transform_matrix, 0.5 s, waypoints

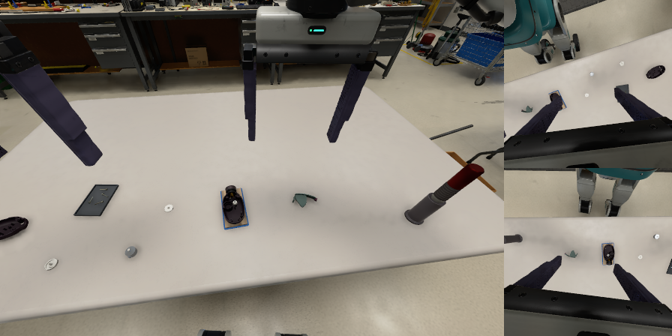R 422 -58 312, 0 0 -100, 0 100 0, 128. L 329 294 340, 0 0 -100, 0 100 0, 128. Base. Head 2 47. Camera 150 3 513, 68 2 -73, 3 -100 0
right matrix: -1.000 0.000 0.003 0.422 0.000 1.000 -0.002 -0.058 -0.003 -0.002 -1.000 0.312; gripper: 0.128
left matrix: -1.000 0.004 -0.002 0.329 0.004 1.000 -0.004 0.294 0.002 -0.004 -1.000 0.340; gripper: 0.128
base: 0.000 0.000 0.000
head: 0.033 0.824

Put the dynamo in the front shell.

right matrix: -1.000 -0.001 0.001 0.337 -0.001 1.000 0.000 -0.092 -0.001 0.000 -1.000 0.270
left matrix: -1.000 -0.012 0.003 0.328 -0.012 1.000 -0.002 0.299 -0.003 -0.002 -1.000 0.341
